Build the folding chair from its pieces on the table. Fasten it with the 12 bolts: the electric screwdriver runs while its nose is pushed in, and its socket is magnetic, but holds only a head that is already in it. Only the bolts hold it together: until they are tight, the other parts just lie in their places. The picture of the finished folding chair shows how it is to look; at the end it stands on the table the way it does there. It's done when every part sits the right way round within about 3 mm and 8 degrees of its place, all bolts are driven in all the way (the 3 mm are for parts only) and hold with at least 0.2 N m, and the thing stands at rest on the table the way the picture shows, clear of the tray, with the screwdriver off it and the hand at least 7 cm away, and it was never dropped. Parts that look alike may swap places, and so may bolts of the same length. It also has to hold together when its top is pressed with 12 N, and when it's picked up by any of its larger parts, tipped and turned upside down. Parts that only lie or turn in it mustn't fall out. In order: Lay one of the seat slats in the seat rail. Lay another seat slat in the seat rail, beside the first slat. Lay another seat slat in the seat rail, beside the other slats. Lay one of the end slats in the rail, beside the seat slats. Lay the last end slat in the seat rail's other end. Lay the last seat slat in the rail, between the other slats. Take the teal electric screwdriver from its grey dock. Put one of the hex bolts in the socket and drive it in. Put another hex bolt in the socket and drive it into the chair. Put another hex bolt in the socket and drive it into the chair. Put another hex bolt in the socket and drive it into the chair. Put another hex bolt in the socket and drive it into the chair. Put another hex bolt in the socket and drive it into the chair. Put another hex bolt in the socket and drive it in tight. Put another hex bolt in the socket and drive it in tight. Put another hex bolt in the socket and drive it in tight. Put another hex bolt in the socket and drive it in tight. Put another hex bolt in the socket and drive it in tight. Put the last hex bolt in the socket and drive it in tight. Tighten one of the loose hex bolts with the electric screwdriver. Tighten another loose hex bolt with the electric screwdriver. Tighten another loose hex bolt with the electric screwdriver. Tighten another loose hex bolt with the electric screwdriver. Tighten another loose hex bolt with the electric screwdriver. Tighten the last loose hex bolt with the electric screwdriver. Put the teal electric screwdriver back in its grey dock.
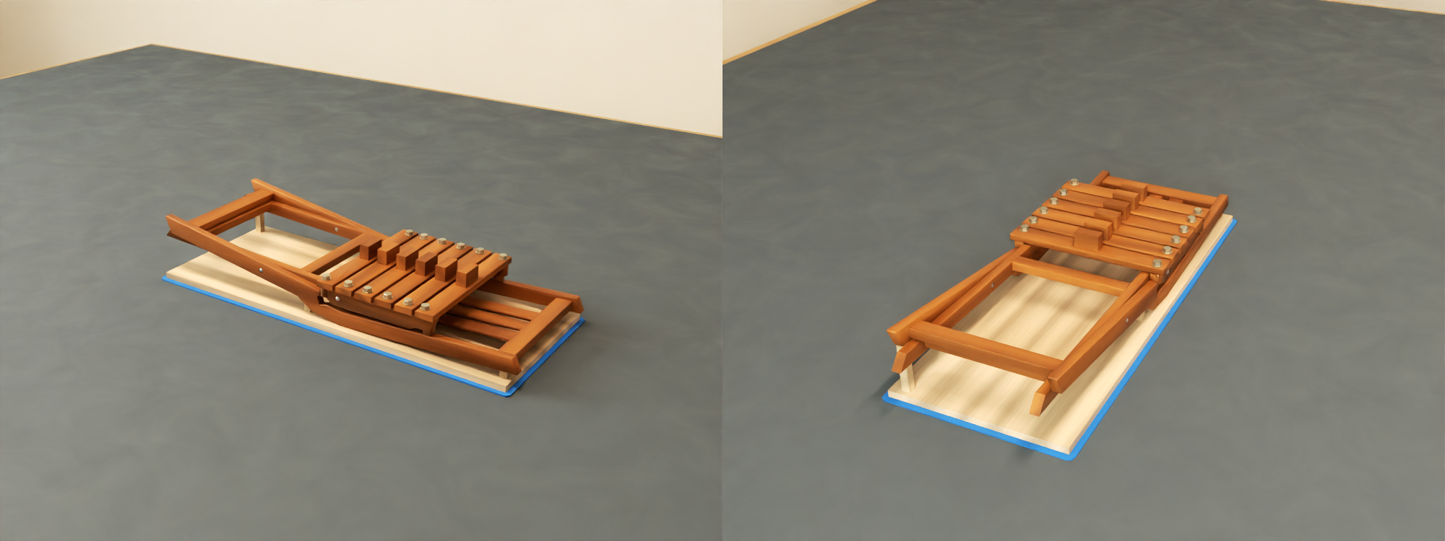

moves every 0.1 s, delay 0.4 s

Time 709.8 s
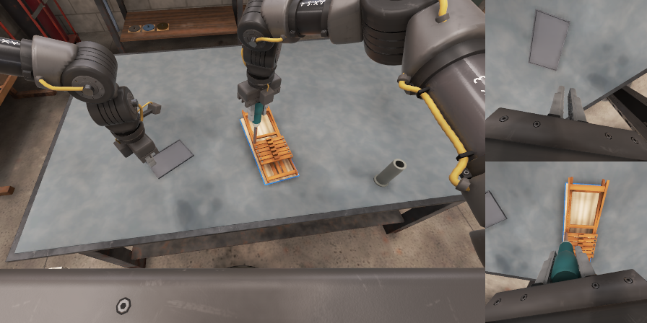C558 R513634374499600501585500553034e555542333 L436644339501600500570500429010e387541322 E500558

R500499499
hold
hold
hold
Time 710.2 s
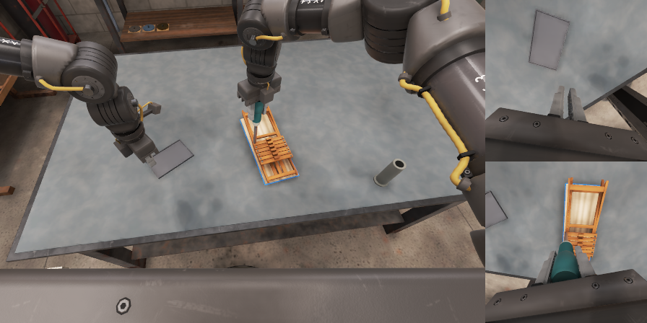C558 R513634375499600501585500553034e555542333 L436644339501600500570500429010e387541322 E500558

hold
hold
hold
hold
